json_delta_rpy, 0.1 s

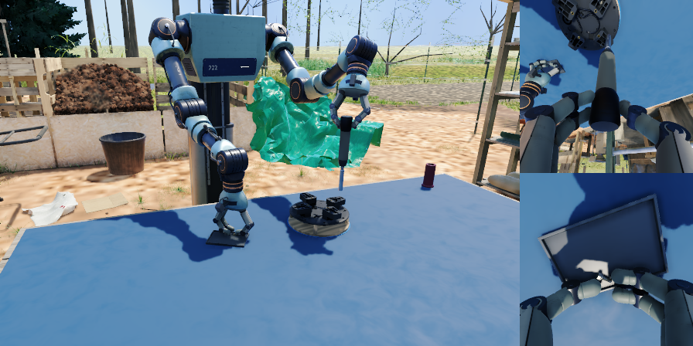R 571 -207 762, 0 0 -100, -82 -57 0, 11, tips 0 -14 129, 12 13 131, -12 14 130. L 682 111 1095, 29 -42 -86, 82 58 -1, 26, tips 0 22 145, 12 -21 146, -12 -21 146. Base. Camera 1463 -621 1289, -83 47 -32, 49 87 0

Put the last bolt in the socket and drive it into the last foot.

{"right": {"grip": 0.09}, "left": {"grip": 0.09}}
